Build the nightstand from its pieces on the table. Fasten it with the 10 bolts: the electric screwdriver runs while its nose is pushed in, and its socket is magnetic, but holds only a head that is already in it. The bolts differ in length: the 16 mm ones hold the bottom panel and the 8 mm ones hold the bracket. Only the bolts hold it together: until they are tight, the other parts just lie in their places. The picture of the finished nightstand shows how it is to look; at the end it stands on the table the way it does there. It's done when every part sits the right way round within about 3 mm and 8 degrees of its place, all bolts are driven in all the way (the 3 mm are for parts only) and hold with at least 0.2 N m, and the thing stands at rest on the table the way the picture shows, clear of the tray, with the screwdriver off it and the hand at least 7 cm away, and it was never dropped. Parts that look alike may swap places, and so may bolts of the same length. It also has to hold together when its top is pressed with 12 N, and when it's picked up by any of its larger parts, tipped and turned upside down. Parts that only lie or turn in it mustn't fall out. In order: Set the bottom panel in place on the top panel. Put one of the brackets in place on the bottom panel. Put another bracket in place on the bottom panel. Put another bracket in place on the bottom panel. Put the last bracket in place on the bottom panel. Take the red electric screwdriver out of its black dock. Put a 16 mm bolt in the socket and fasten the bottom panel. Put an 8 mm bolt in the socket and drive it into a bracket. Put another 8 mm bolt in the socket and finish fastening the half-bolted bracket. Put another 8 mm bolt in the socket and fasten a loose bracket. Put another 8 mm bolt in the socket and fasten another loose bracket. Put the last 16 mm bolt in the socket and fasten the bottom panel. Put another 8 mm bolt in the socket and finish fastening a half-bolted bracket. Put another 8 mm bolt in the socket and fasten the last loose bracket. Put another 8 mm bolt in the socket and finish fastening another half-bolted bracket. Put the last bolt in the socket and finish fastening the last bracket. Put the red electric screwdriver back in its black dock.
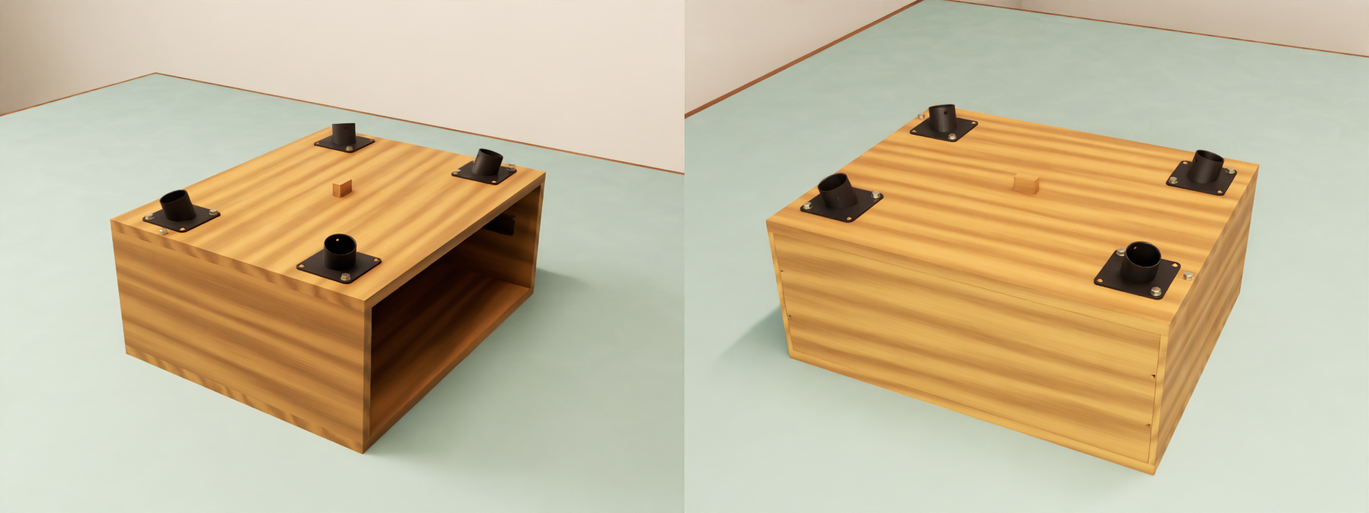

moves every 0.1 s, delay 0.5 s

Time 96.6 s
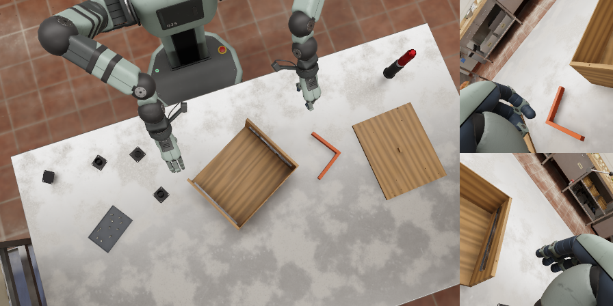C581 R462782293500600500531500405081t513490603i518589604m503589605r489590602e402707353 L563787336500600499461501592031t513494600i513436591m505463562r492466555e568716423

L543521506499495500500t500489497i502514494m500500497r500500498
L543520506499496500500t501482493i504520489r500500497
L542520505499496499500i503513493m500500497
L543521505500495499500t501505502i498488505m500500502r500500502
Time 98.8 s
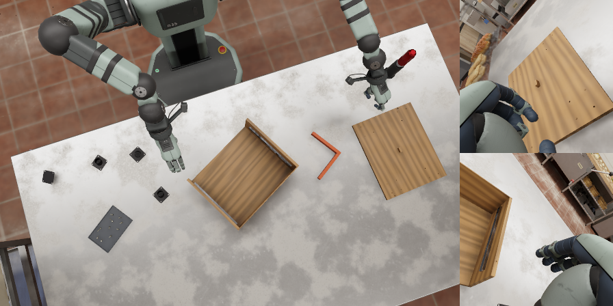C581 R462782293500600500531500405081t513490603i518589604m503589605r489590602e402707353 L631821343502600498441503581015t514480590i514442592m505463562r492466556e582743419

B502549470
B503555467
B503558466
B503558465
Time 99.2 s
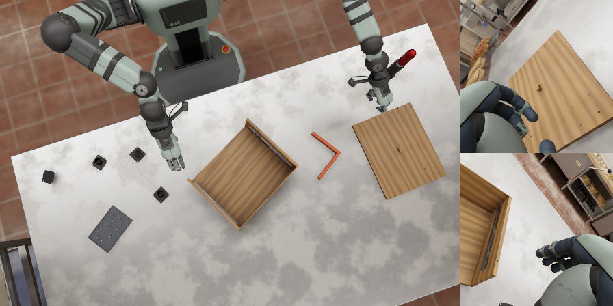C581 R463782294500600501528500404081t513490603i518589604m503589605r489590602e404707356 L634820340503600498443504582015t514480590i514442592m505463562r492466556e586743418

B504557466
B504553468
B503547472
B501539476
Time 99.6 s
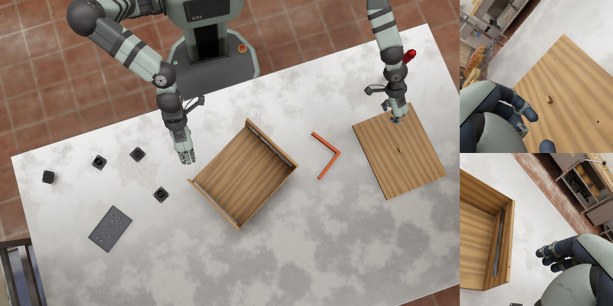C581 R473782299500600500520500402081t513490603i518589604m503589605r489590602e418707365 L647820330502600497451503587015t514480590i514442592m505463562r492466556e604743412

B501530482
B501520488
hold
hold
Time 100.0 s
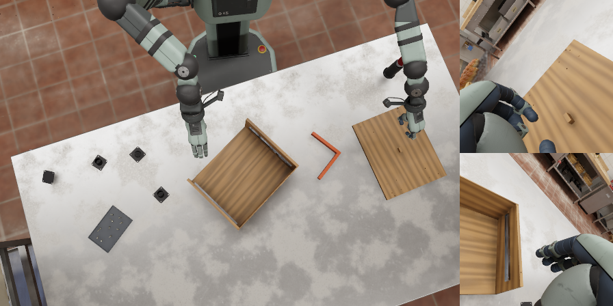C581 R483782304500600500510500400081t513490603i518589604m503589605r489590602e435707375 L659821316501600497460503591015t514480590i514442592m505463562r492466556e625743403

hold
hold
hold
hold
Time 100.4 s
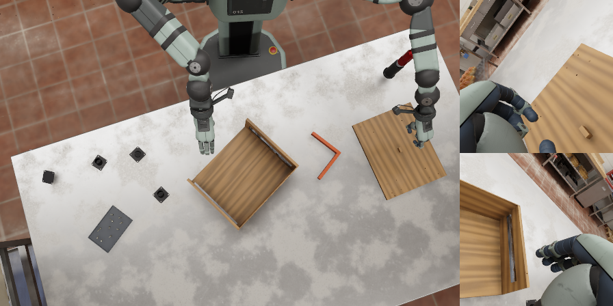C581 R488782306500600500505500400081t513490603i518589604m503589605r489590602e444707380 L664821310501600497464503593015t514480590i514442592m505463562r492466556e636743397

hold
hold
hold
hold
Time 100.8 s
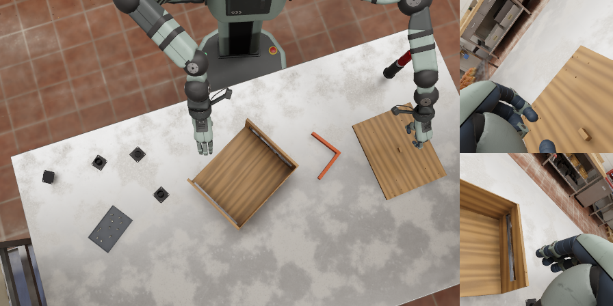C581 R487782305500600500505500400081t513490603i518589604m503589605r489590602e445707380 L663820310502600497464503593015t514480590i514442592m505463562r492466556e636743397

hold
hold
hold
hold
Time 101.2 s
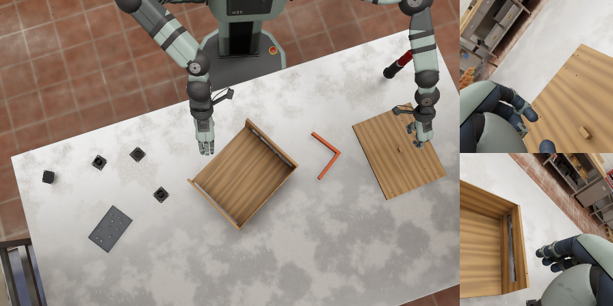C581 R488782305500600501505501400081t513490603i518589604m503589605r489590602e445707380 L664821310502600497464503593015t514480590i514442592m505463562r492466556e636743397

hold
hold
hold
hold
hold
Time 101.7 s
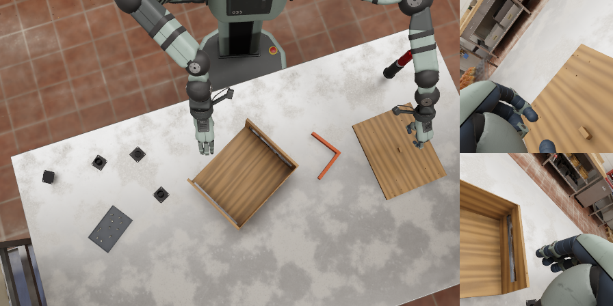C581 R488782305500600500505500400081t513490603i518589604m503589605r489590602e445707380 L664821310502600497464503593015t514480590i514442592m505463562r492466556e636743397

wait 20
L499500501
L500504499
L500511497
L501521494
L502529491
L503535489
L502535490
L501531494
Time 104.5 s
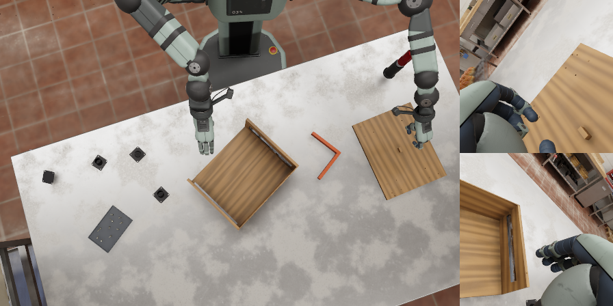C581 R488782305500600500505500400081t513490603i518589604m503589605r489590602e445707380 L664822310502600497464503593015t514480590i514442592m505463562r492466556e636743396

L500525497499499500500
L499519500
L499514501
L499510501
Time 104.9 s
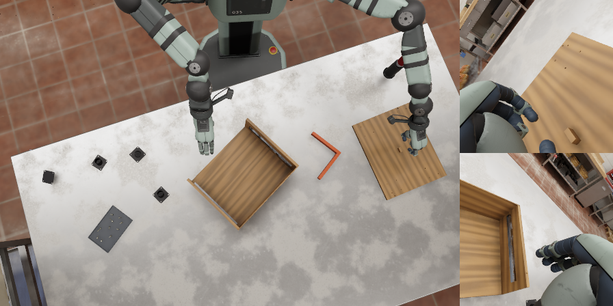C581 R488782305500600500505500400081t513490603i518589604m503589605r489590602e445707380 L665836305501600498464503593015t514480590i514442592m505463562r492466556e634751388

L498507500
L499503501
L499500501
hold
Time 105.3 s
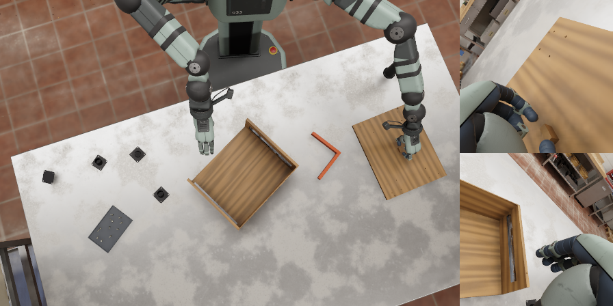C581 R488782305500600500505500400081t513490603i518589604m503589605r489590602e445707380 L666847304501600497463503593015t514480590i514442592m505463562r492466556e631759383

hold
L499499501
hold
hold
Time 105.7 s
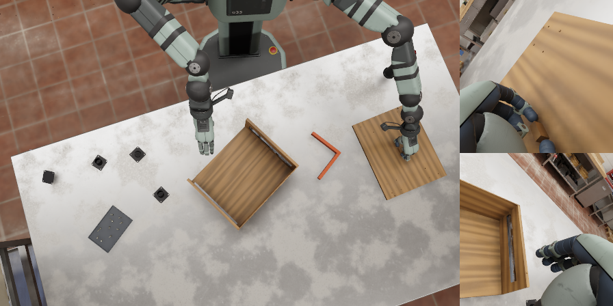C581 R488782305500600500505500400081t513490603i518589604m503589605r489590602e445707380 L666850303501600497463503593015t514480590i514442592m505463562r492466556e631762382

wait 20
L499498502
L499497502
hold
hold
hold
hold
hold
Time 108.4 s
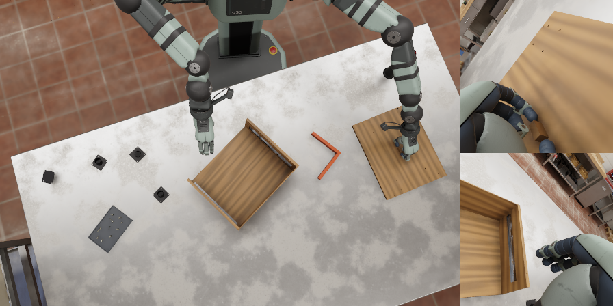C581 R488782305500600500505500400081t513490603i518589604m503589605r489590602e445707380 L666850303501600497463503593015t514480590i514442592m505463562r492466556e631762382

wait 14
Li500501500
Lt500496500i500504500
Lt500495500i500505500
Li501505500
Li501505500
Lt500498500i500501500
hold
Lt500501500i500502499
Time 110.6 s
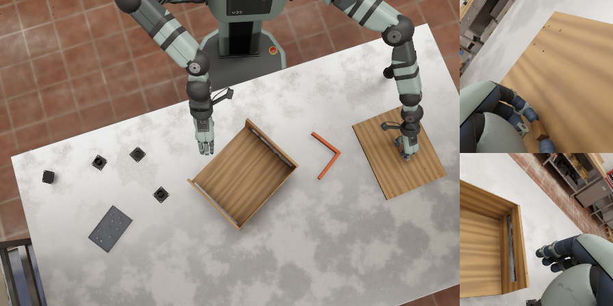C581 R488782305500600500505500400081t513490603i518589604m503589605r489590602e445707380 L666849304501600497463503593012t514479590i514444592m505463562r492466556e631762382

Lt500498498i501506497m500500499r500500499
Lt501494497i502510495m500500497r500500497
Lt501492496i502511494
Li502510495m500500497
Lt501492497i502511495m500500497r500500498
L499498502r500500498
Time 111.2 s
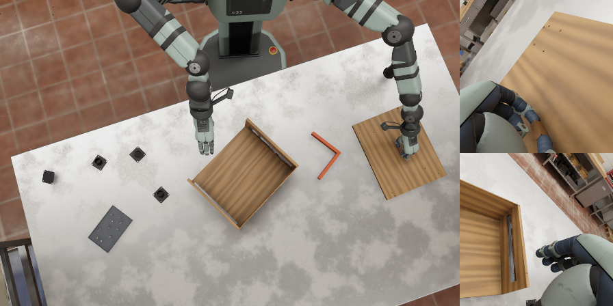C581 R488782305500600500505500400081t513490603i518589604m503589605r489590602e445707380 L666849303501600497463503593007t514475590i515446592m505463562r492466556e631762382

Lm500500497r500500498
Lr500500498
Lm500500497r500500498
Lr500499498
Lm500500498r500499498
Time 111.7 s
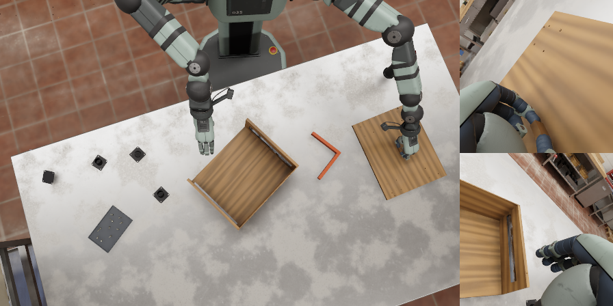C581 R488782305500600500505500400081t513490603i518589604m503589605r489590602e445707380 L666850303501600497463503593006t514474590i515448592m505463558r492466552e631762382

Lm500499498
Lr500499499
Lr500499499
L499497502
L499496502r500499499
L499493502
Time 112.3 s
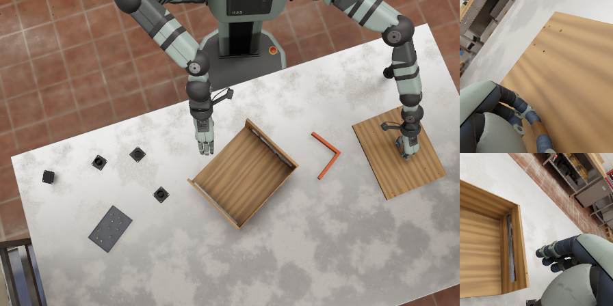C581 R488782305500600500505500400081t513490603i518589604m503589605r489590602e445707380 L666849303501600497463503593006t514474590i515448592m505463554r492466549e631762382

L499489501
L499486500t501491496
L498484501
L498483501
L499483501
L499485502
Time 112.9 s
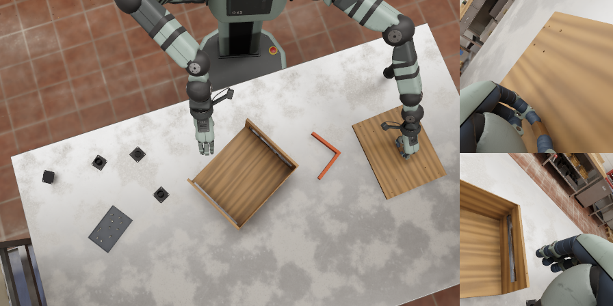C581 R488782305500600501505501400081t513490603i518589604m503589605r489590602e445707380 L666849304501600497463503593006t515475590i515449592m505462553r492464547e631761383

L499487501
L499489501
L499491501
L499493501
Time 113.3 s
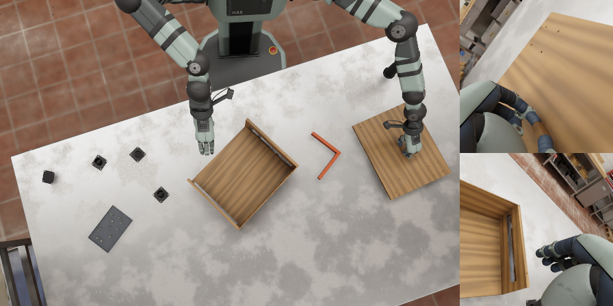C581 R488782305500600500505500400081t513490603i518589604m503589605r489590602e445707380 L666844303501600497463504593007t515475591i515449592m505462553r492464547e632758384

L499495501
Lt500490495
hold
hold
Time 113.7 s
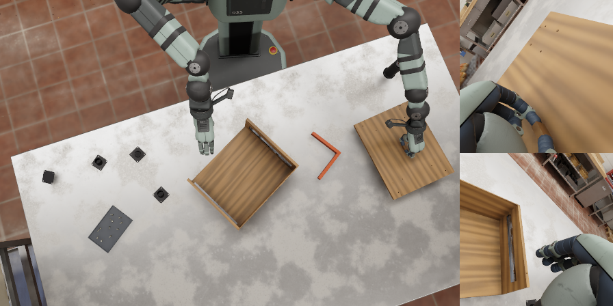C581 R488782305500600500505500400081t513490603i518589604m503589605r489590602e445707380 L666839304501600497463503593007t515475591i515449592m505462553r492464547e632755385

hold
hold
hold
hold
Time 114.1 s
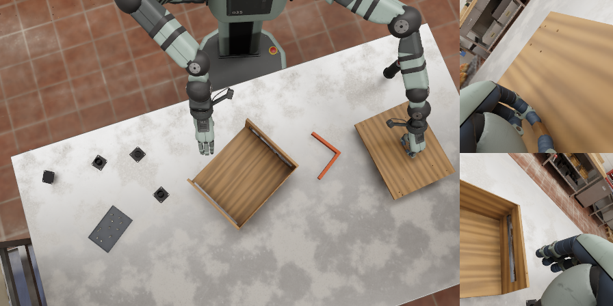C581 R488782305500600501505501400081t513490603i518589604m503589605r489590602e445707380 L666838304501600497463503593007t515475591i515449592m505462553r492464547e632754385

hold
hold
hold
hold
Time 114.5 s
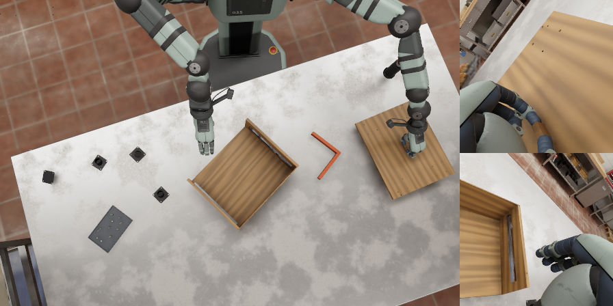C581 R488782305500600500505501400081t513490603i518589604m503589605r489590602e445707380 L666838303501600497463503593007t515475591i515449592m505462553r492464547e632754385

hold
hold
hold
hold
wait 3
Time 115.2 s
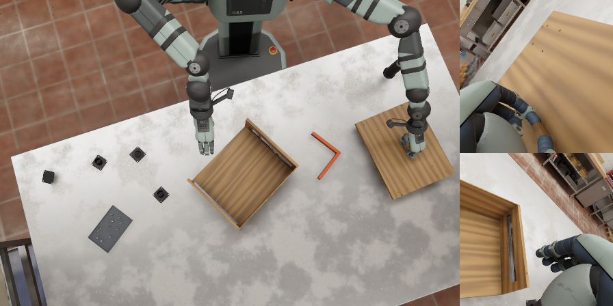C581 R488782305500600500505500400081t513490603i518589604m503589605r489590602e445707380 L666838303501600497463503593007t515475591i515449592m505462553r492464547e632754385

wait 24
R500500502 L497496501
R503500503499499500500t500501500i500499500m500499500r500499500 L496495500500501500500
R508499505499497499500t500503501r500498500 L494493499500502500500
R513499507499495499500t500509503i500495502m500497501r500496500 L491490498500503500500
R518499509498493499500t500502501i500498501m500497500 L487488496500504500500
R523499512497492499500t500502500i500497501m500499500r500499500 L484487495500506500500
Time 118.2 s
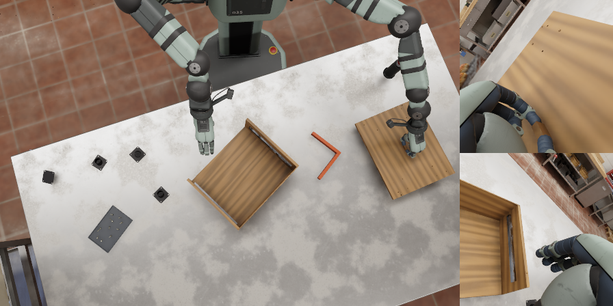C581 R488782305500600500505500400081t513490603i518589604m503589605r489590602e445707380 L666838303501600497463503593007t515475591i515449592m505462553r492464547e632754385

R529499514497490498500t500501500i500497500m500497500r500498500 L482485493500507500500
R534500515497488498500t500501500i500499500m500500499r500496500 L479483492500507500500
R539500516497487498500t500514502i500494501m500495500r500495500 L476480490500508500500i502509495
R543501518496486497500t501527500i500487502m500492500r500495500 L474479490500509500500e495492496
